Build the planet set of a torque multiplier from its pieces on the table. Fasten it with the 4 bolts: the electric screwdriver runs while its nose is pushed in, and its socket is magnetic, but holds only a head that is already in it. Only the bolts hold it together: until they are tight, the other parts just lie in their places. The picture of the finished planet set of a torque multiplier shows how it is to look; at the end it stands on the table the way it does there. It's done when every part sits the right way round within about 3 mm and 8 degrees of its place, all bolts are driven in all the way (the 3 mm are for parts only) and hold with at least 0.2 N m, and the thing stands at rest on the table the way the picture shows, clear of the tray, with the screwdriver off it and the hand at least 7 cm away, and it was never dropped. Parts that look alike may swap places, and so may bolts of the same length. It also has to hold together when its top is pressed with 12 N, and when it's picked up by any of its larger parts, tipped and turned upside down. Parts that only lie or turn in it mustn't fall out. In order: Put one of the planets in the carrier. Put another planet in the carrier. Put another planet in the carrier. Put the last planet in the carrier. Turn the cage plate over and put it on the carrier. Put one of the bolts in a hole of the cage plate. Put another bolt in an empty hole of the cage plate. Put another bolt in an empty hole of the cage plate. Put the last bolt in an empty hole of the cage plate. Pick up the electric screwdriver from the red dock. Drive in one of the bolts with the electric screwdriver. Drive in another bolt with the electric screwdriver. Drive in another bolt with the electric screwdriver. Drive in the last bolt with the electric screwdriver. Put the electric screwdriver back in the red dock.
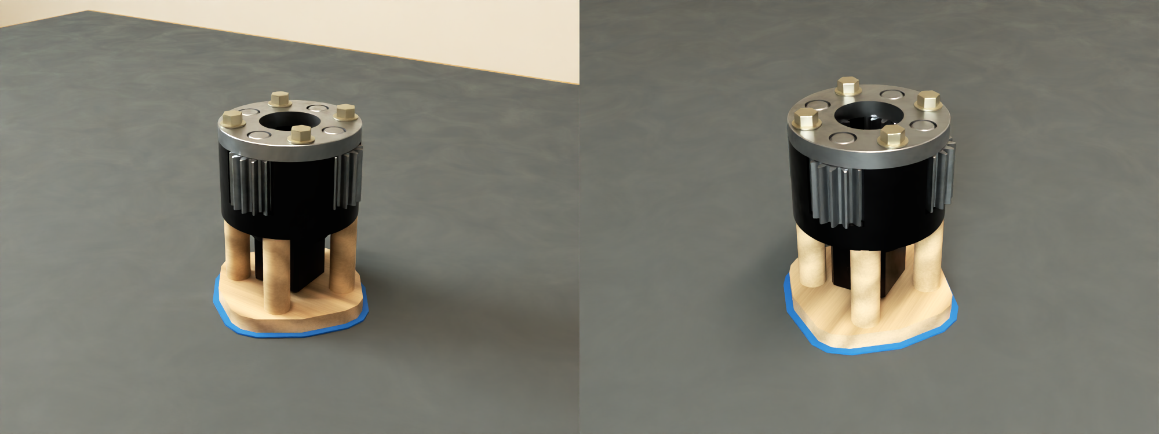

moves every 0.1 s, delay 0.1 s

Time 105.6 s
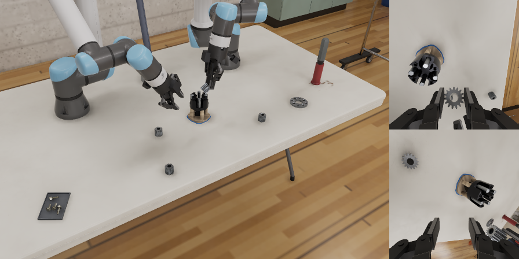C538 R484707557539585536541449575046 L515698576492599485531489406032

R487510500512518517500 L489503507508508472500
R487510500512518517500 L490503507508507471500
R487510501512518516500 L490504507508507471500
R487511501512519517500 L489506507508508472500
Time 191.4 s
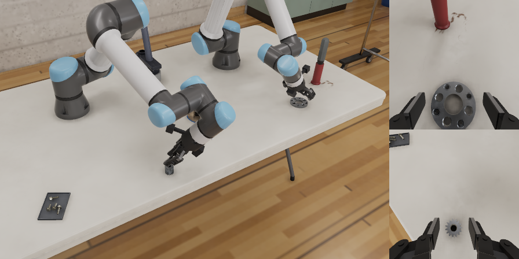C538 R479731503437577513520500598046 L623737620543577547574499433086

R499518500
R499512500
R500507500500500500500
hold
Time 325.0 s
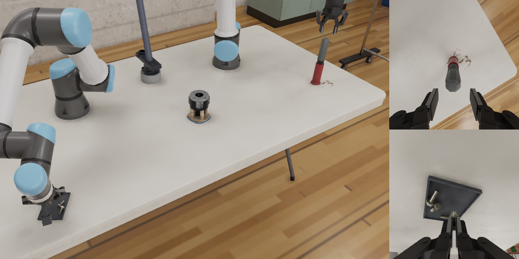C538 R384736458484589543406501465004 L652680666500600499600500492051

R499498502475500492500
R498499502475500491500
R498500503475500491500
R499501503475500491500
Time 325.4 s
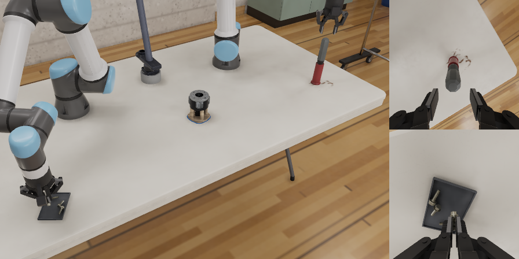C538 R384735459497600509406500465004 L652680666500600499600500492051

R499502502475500492500
R499503502475500492500
R499504502475500491500
R499505501476500491500
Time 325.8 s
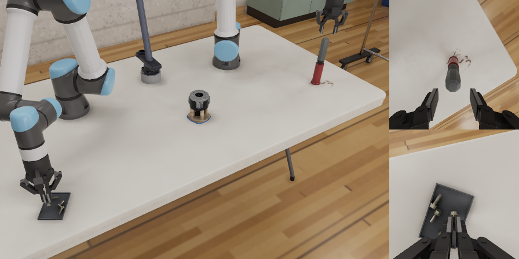C538 R383736459509597477406500465004 L652680666500600499600500492051

R499506501476500491500
R499507501476500491500
R499507501477500492500
R500506501479500493500
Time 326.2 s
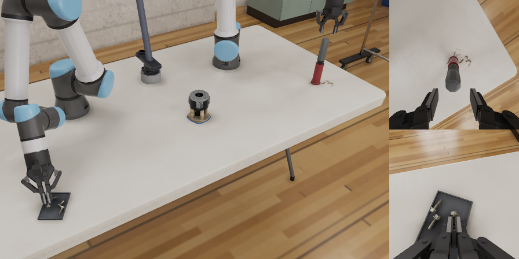C538 R383738460521581446406500465004 L652680666500600499600500492051

R500506500484499494500
R500507500489499496500
R500506500494500497500
R500504500
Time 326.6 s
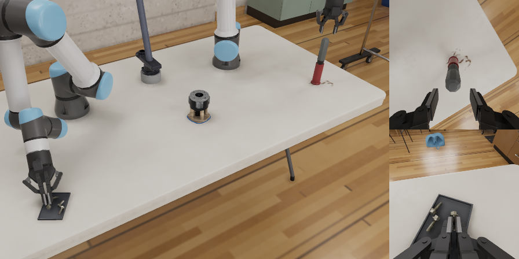C538 R383740460526566430406500465004 L652680666500600499600500492051

hold
hold
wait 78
R500501500
R500502500
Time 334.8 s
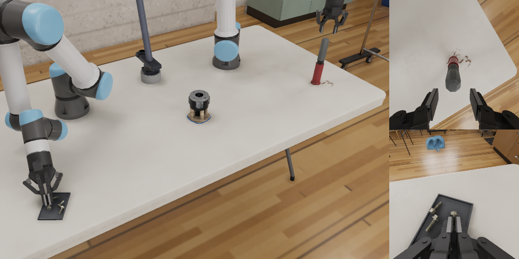C538 R383741460527566430406500465004 L652680666500600500600500492051

R500503500
R500503500
hold
hold
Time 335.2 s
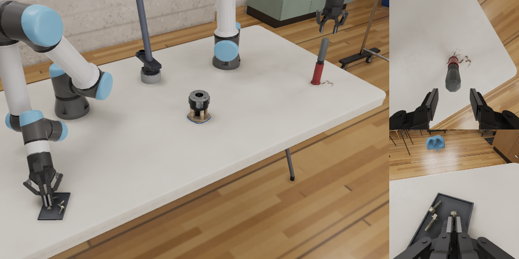C538 R383742460527566430406500465004 L652680666500600500600500492051

hold
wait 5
R500501500500500500514
R500500500500500500511
hold
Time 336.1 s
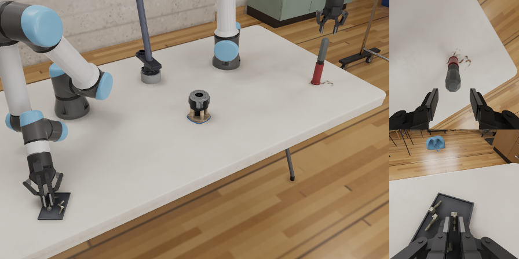C538 R383742460527566430406500465016 L652680666500600500600500492051

hold
hold
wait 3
R499499499
R499494500
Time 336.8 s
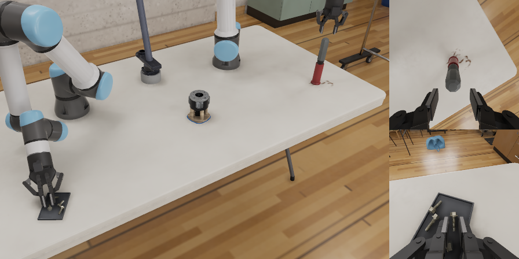C538 R383742460527566430406501465016 L652680666500600500600500492051

R500487500500500501500
R501484498505500502500
R502486495512500504500
R502491493519500507500
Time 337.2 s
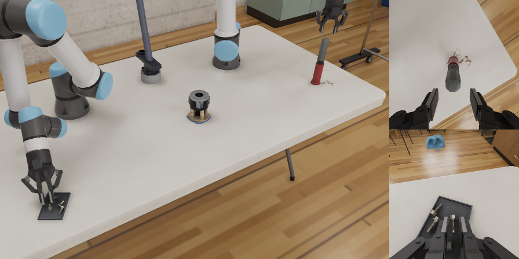C538 R383737459525570433406500465017 L652680666500600500600500492051

R503496493523500508500
R504497493525500509500
R504499494526500510500
R503499494525500509500
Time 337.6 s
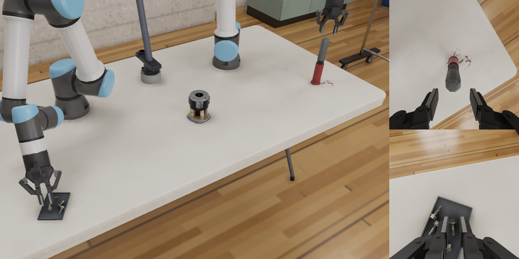C538 R384736456516590460407500464017 L652680666500600500600500492051

R502499494524500509500
R502500495520500508500
R502500496516500506500
R502500497512500504500
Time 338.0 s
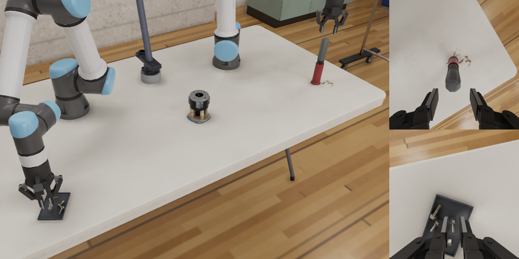C538 R385736453503599491407500464017 L652680666500600500600500492051

R501500498508500503500
hold
hold
hold
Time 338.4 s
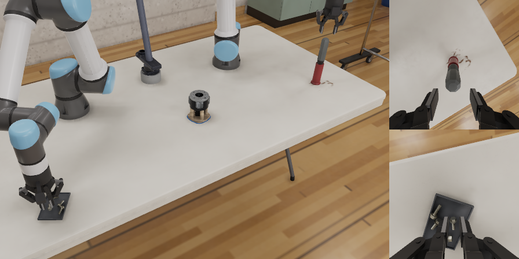C538 R386736453500600500407500464017 L652680666500600500600500492051

hold
hold
R500500500
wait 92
R500503500
R501507500500498500500
R501512501
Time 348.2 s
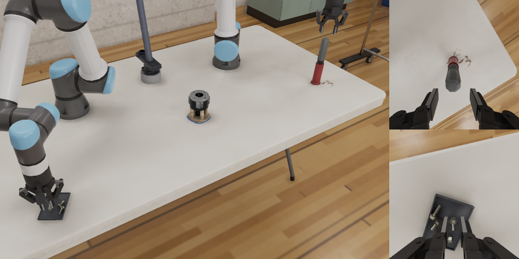C538 R386737453500600500407500463017 L652680666500600500600500492051

R501514501500498500500
R500513500
R500509500
R500505500
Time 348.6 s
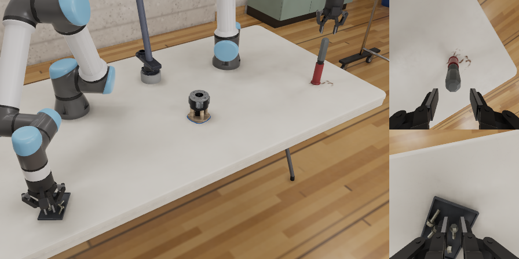C538 R386742453500600500408500461017 L652680666500600500600500492051

hold
hold
R500499500500500500483
hold
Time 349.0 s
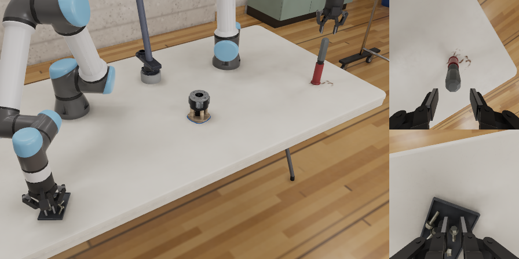C538 R386743453500600500408500461010 L652680666500600500600500492051

R500500500
hold
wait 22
R500493500
R500485501500499500500
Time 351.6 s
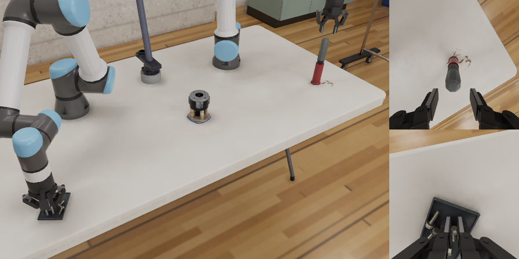C538 R386742453500600500408500461010 L652680666500600500600500492051

R505478506502495499500
R513476515505489498500
R521479524507481498500
R526488531509476497500
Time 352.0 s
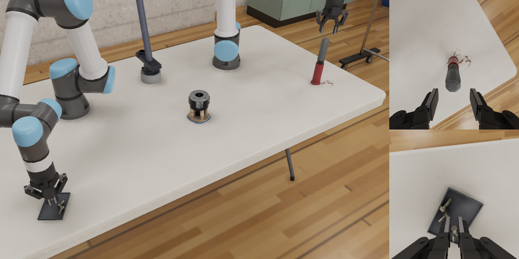C538 R391732459501600506416504446010 L652680666500600500600500492051

R530493535510473496500
R531493535510472496500
R531493535511472497500
R530492534511473497500
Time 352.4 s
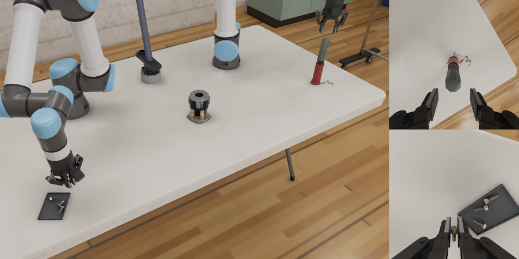C538 R404729474500598520445517418010 L652680666500600500600500492051

R529492535511473495500
R529492536511473494500
R530492536512474494500
R531492536512473494500
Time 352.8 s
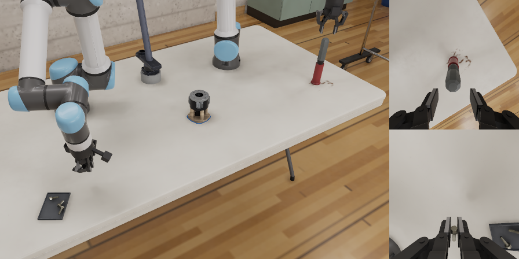C538 R416725490496594535482534408010 L652680666500600500600500492051

R530492535512473494500
R530492534512474494500
R530492535513474494500
R530492536513474494500
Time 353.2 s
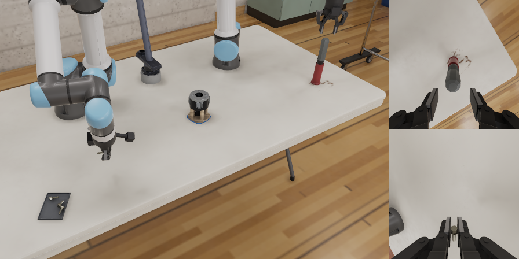C538 R429721506487587547523549416010 L652680666500600500600500492051

R531492536514475493500
R532492537515475493500
R532492536515476493500
R532492536516476493500
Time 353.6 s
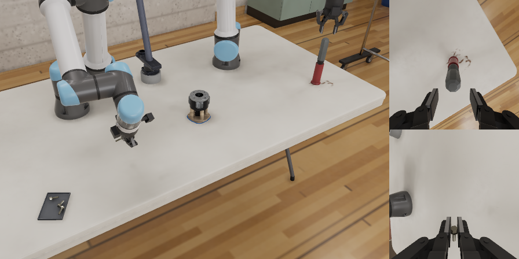C538 R442718522474578557555560442010 L652680666500600500600500492051

R532492537516476493500
R532492537516476493500
R532491536517477493500
R533491537518478493500
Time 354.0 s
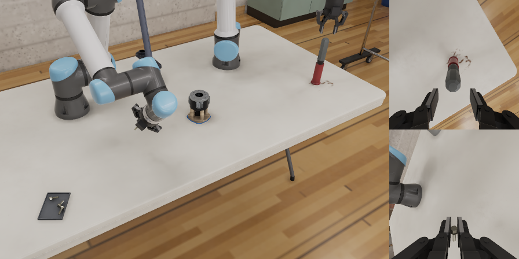C538 R456714539459567562576563482010 L652680666500600500600500492051

R533491538519479493500
R533492538520479494500
R532492538520479494500
R533492538520479494500
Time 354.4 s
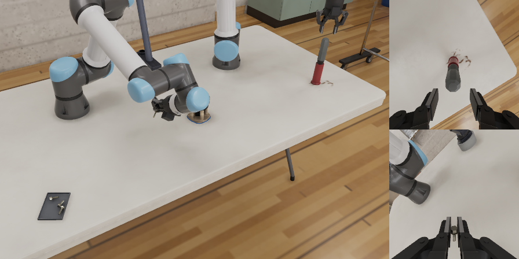C538 R469710556444553563580554525010 L652680666500600500600500492051

R534492539521480495500
R534491540522481496500
R534491540523482496500
R535491541524483497500
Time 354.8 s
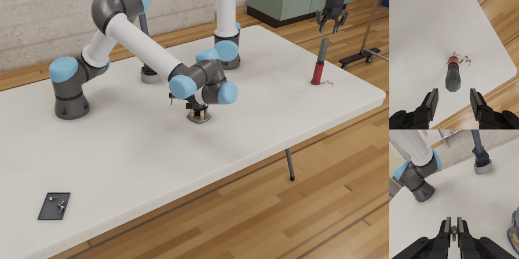C538 R484705573429539559570534562010 L652680666500600500600499492051

R535491541524484498500
R535491539523484498500
R530497534521486499500
R523505527516489500500
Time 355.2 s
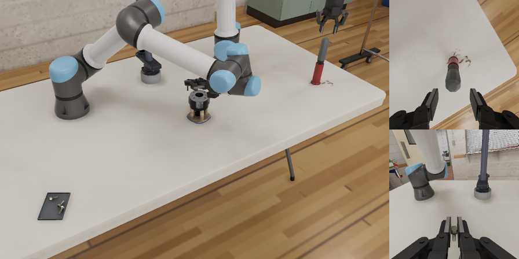C538 R498702590417523550553508584009 L652680666500600500600499492051

R514511516510494500500
R506512506 L500500500
R502509500
R501504500501500500500
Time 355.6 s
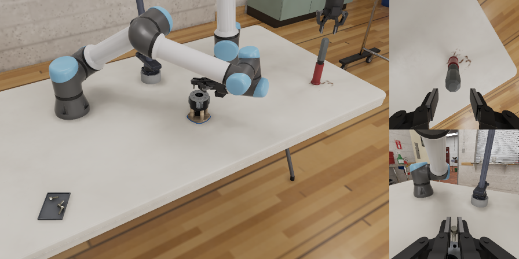C538 R501706594414519547548501588009 L652680666500600500600500492051

R500501500
L500500500
hold
hold
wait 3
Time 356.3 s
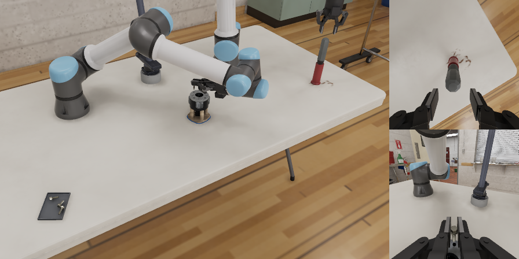C538 R501706594414518547548500588009 L652680666500600500600500492051

hold
L500500500
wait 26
R500501500
R500503500500500501500
R500505500
R500505500500500501500
R500504500
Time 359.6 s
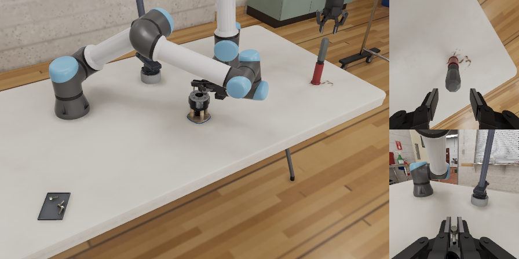C538 R501708594414517547548500588009 L652680666500600500600500492051

R500503500
hold
hold
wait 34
R500500501500503500500
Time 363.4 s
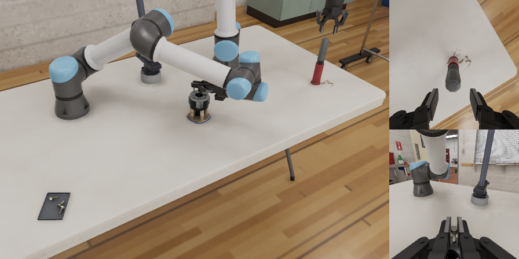C538 R501709594414517547548501588009 L652680666500600500600500492051

R499500501500505499500
R499501500500504499500
R500503500
R501505500
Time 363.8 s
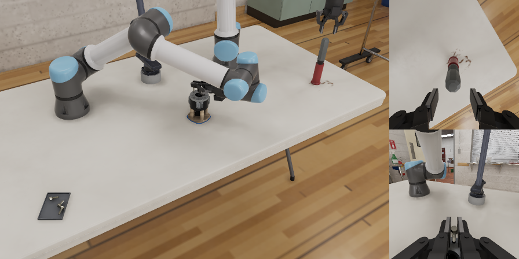C538 R501709594416518552552500585009 L652680666500600499600500492051

R500506500
R500506500500499500500
R501505500500498500500
R501505500500497500500
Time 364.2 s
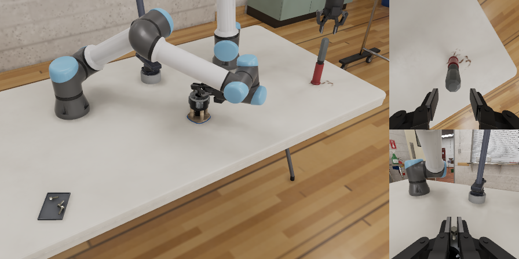C538 R501712594416518551552500586009 L652680666500600500600500492051

R501506500500497500500
R501505500
R501504500500499500500
hold
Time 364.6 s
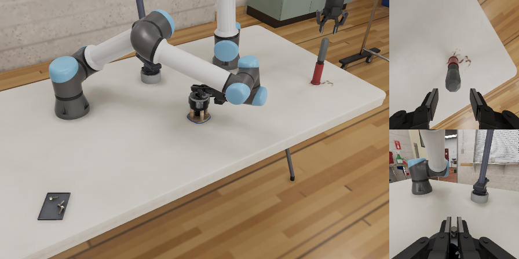C538 R501714594414517548548500588009 L652680666500600500600500492051

R501502500
hold
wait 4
R501502500500500500514
R501501500500500500508
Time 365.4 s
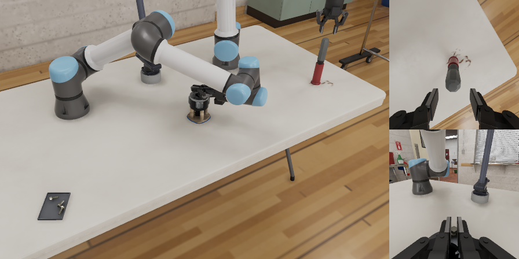C538 R501714594414516547548501588009 L652680666500600500600500492051

R500499500
hold
hold
hold
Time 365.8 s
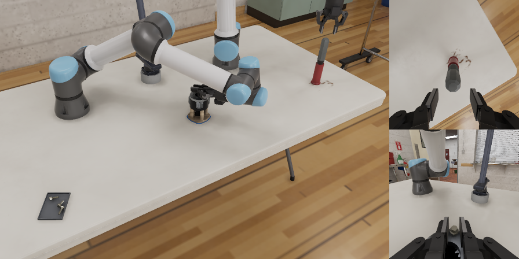C538 R501714594414517547548501588017 L652680666500600500600500492051

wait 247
R500496500
R500490500
R495484495500499498500
R488482487500497495500
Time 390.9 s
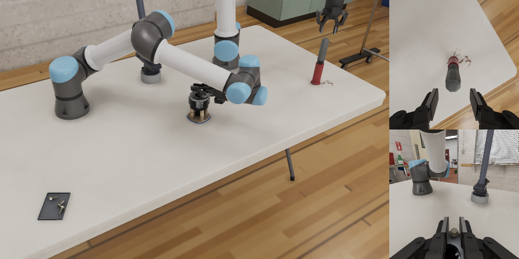C538 R501711594414517547548500588017 L652680666500600500600500492051

R477489477500496492500
R467500468499494490500
R463506463499493488500
R462507461499492486500
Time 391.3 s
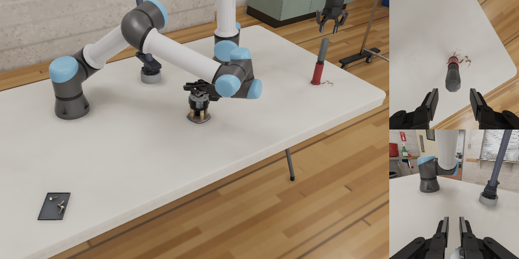C538 R490708583413527541542495591017 L652680666500600499600500492051

R462507460499492486500
R462508460499492486500
R462508460498492486500
R462508461498492486500
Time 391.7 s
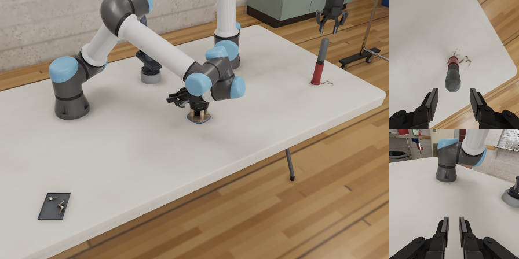C538 R474712565416544533530487594017 L652680666500600499600500492051

R462508461498492486500
R462507461498492487500
R462507460498492486500
R462507461499492486500
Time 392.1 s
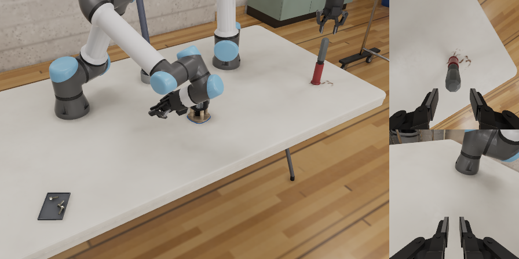C538 R457715548424560524518483597017 L652680666500600499600500492051

R462507461499491487500
R462507461498491487500
R461506461498492486500
R461506460498492486500
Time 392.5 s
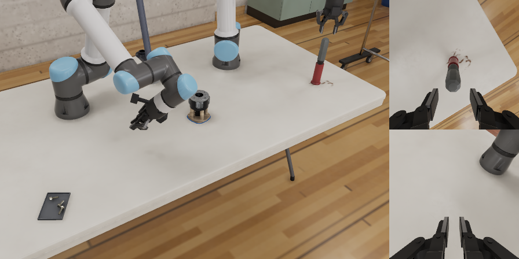C538 R443718533433572517505481598017 L652680666500600499600500492051

R463506461498492487500
R464506461498492487500
R463507461498492487500
R462507461498492487500
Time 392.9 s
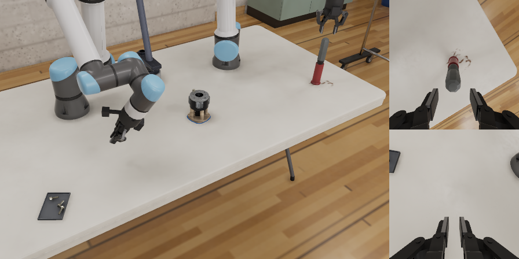C538 R425721513449586510489482598017 L652680666500600499600500492051

R462507461498492487500
R462506462498492487500
R461507461498492487500
R463506461498492487500
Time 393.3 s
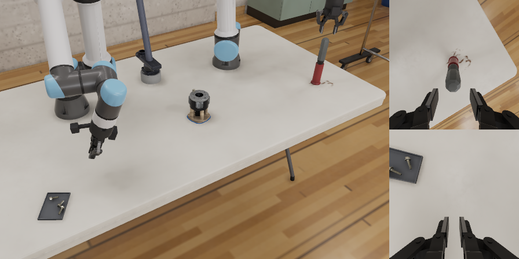C538 R409724496466594505475486596017 L652680666500600499600500492051

R462507460499493487500
R463506460499493488500
R463507461498493488500
R463506461498493487500
